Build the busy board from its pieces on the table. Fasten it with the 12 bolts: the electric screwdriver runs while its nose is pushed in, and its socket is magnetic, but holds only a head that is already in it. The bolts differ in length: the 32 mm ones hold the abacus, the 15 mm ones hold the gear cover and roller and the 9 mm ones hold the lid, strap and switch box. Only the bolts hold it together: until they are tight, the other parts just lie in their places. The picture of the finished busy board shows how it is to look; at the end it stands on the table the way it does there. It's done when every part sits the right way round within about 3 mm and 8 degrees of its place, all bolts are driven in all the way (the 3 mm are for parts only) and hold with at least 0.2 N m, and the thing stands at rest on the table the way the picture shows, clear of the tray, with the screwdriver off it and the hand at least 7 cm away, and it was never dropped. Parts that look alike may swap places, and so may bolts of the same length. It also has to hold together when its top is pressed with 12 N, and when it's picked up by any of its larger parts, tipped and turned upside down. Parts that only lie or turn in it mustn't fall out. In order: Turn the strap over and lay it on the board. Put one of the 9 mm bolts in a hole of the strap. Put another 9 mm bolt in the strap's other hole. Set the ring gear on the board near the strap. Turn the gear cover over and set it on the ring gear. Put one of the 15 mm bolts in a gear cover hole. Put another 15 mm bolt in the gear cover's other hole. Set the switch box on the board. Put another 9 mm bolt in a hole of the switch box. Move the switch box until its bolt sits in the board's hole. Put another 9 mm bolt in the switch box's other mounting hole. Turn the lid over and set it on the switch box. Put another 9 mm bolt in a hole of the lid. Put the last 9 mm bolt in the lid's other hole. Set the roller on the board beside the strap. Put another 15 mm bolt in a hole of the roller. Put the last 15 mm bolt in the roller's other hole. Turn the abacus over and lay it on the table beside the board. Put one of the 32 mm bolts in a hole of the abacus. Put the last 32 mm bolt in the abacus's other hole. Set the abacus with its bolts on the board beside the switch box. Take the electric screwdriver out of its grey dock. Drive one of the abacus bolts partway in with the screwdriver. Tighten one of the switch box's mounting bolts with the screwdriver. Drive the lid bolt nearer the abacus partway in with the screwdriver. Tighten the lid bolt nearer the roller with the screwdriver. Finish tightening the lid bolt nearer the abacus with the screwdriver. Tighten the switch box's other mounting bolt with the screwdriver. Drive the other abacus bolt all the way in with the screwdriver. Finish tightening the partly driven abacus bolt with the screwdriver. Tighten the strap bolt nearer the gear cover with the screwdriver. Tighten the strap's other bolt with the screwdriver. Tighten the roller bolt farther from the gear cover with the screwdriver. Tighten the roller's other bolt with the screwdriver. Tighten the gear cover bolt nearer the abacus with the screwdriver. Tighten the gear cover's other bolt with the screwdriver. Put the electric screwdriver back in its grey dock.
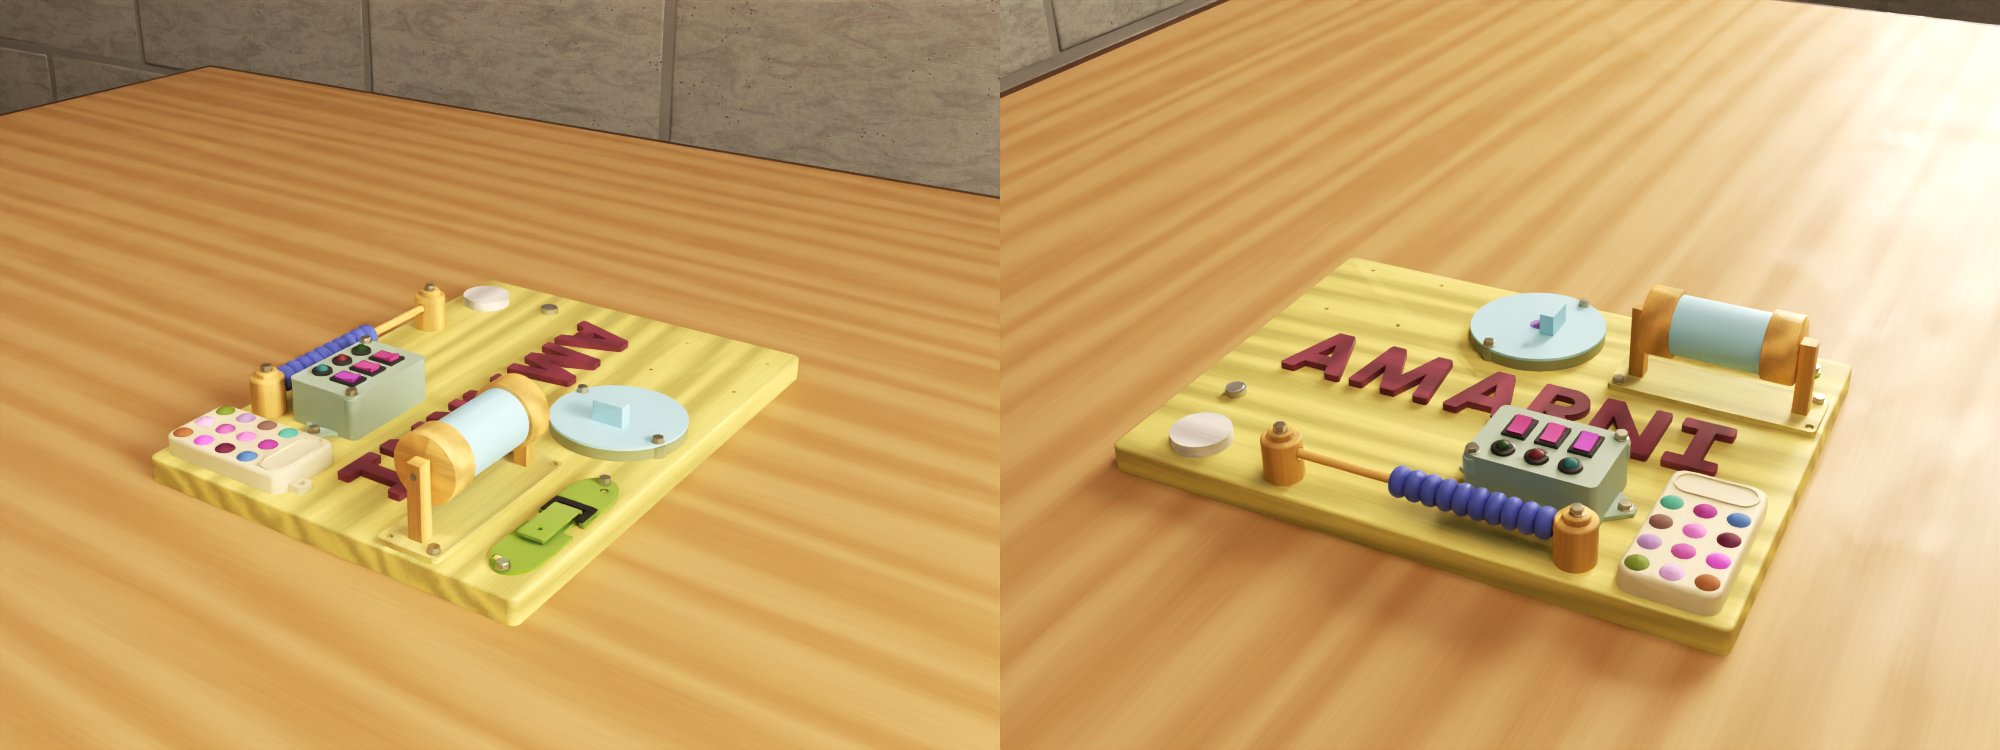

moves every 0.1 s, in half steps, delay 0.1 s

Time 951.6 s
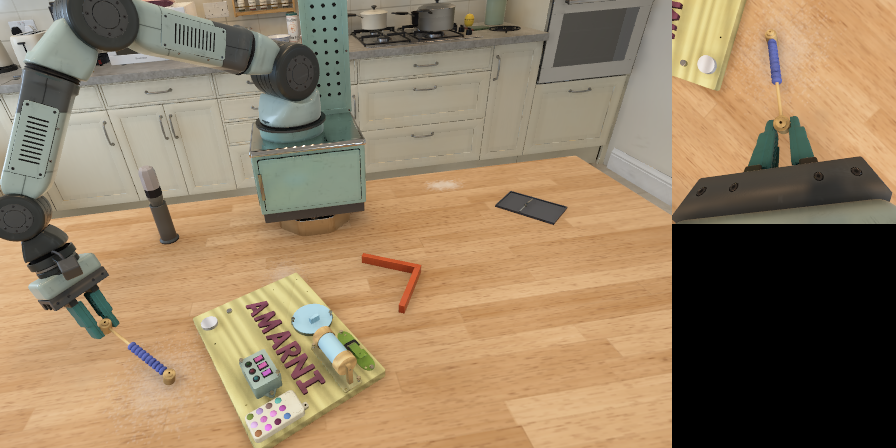C533 R389629379525596487452500412019e407510427

R488538504518500534500
R488538504517500532500
R493536504513500525500
R497534504509500518500
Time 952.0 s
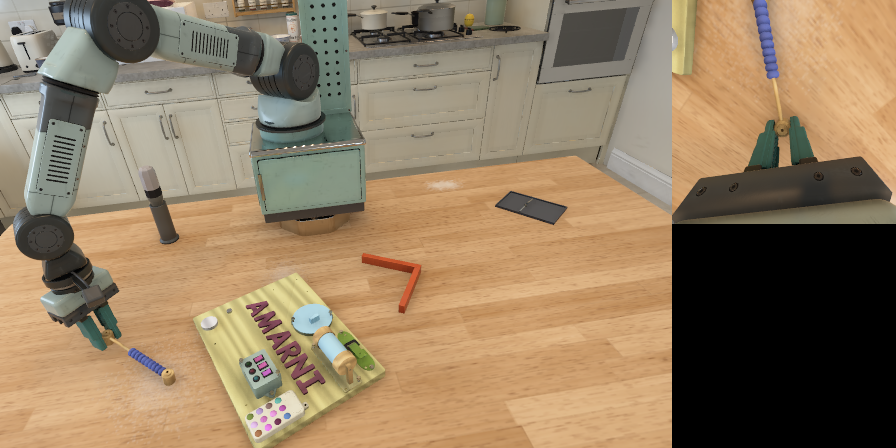C533 R387637379504600498452500412019e418513416

R500522500
hold
R500500500501500502500
R500500500
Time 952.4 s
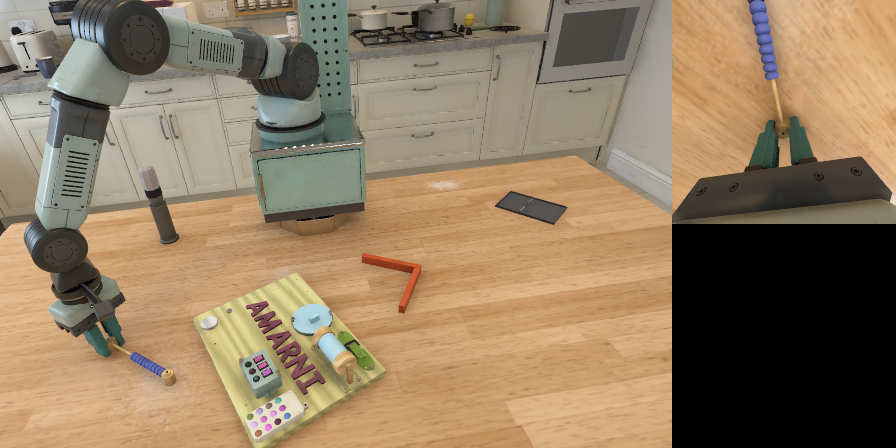C533 R387640379500600500452500412019e421515414

hold
hold
R500500500500500500513
hold
hold
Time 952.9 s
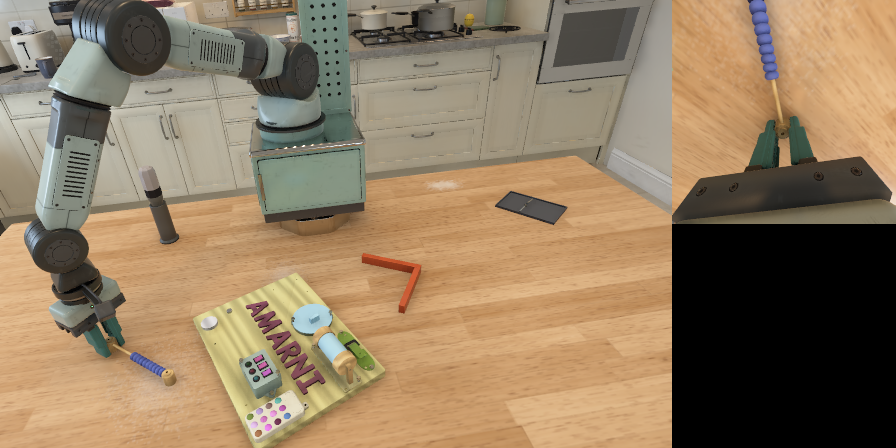C533 R387640379500600500452500412023e421515413

hold
hold
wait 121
R500490500
R503476501
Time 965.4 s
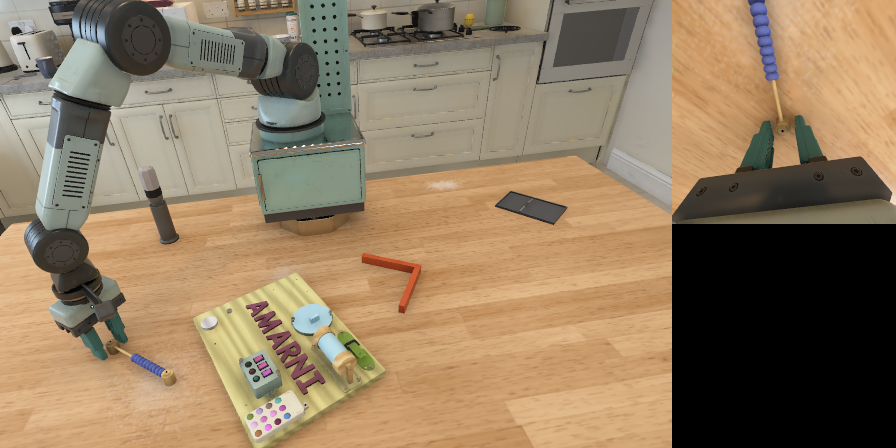C533 R387639379500600500452500412032e421515414

R519464497500496500500
R542460494500492500500
R570468495500486500500
R594482498500482500500
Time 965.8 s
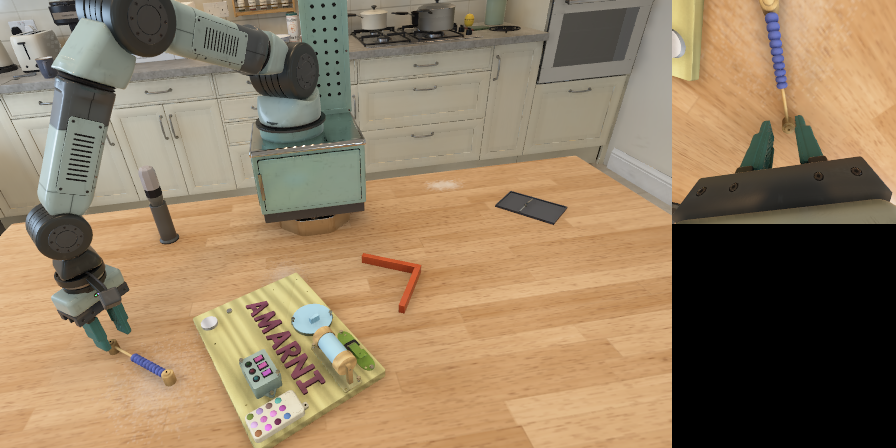C533 R395632379499600499457499410032e427507414

R606492501502480499500
R608492500502478499503e551470494
R606494503500478500500
R608496509500476500500
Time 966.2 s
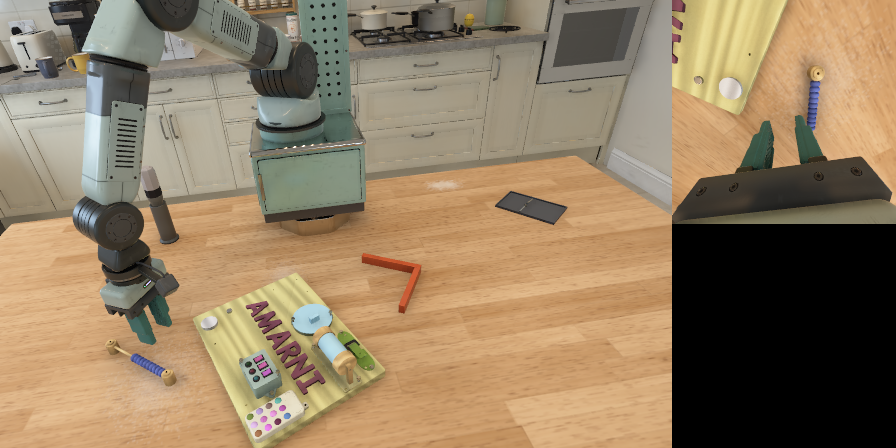C533 R416630379499600500471500404033e438500413

R610498517500476500497
R608498520500476500500
R604496522502476499500
R609496522502474499500
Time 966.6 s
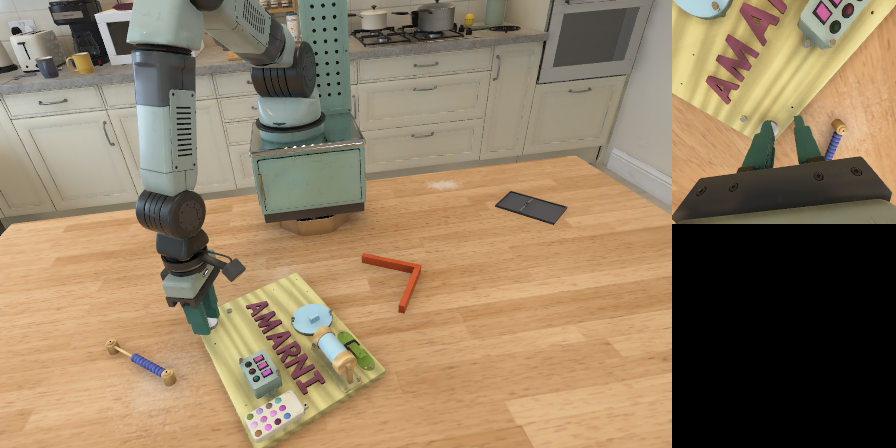C533 R439630383499600500488500401030e451496411

R604496527499476498500
R606496530496476497500
R606498535494478492500
R605500537492482489497
